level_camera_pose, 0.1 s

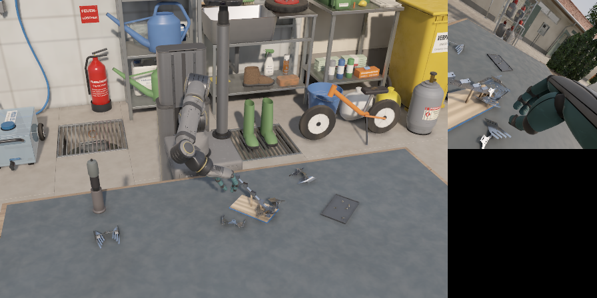R 29 928 1282, 23 96 18, 96 -20 -20, 10, tips 13 28 104, 18 50 105, 4 51 105. Base. Camera 1843, 1 52 86, 100 -1 0
R507732571523596518596480480010t500500500i500500500m500500500 B500500500

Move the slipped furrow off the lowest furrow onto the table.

Rm500501499 B500557500
